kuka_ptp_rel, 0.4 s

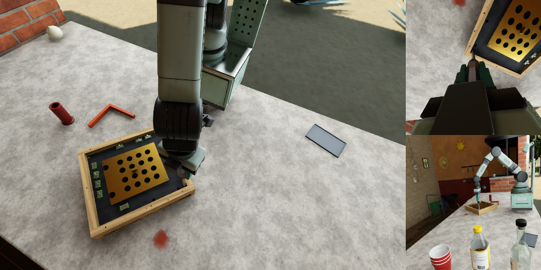R joints -16 38 5 107 -5 36 25, 446 128 181, 0 0 -100, -3 -100 0, 29. Camera 604 231 644, -51 -19 -84, -44 89 6

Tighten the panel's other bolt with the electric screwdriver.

PTP_REL {A1 -0.04, A2 0.46, A3 -0.07, A4 0.13, A5 -0.05, A6 -0.59, A7 0.03}
GRIP(0.0)
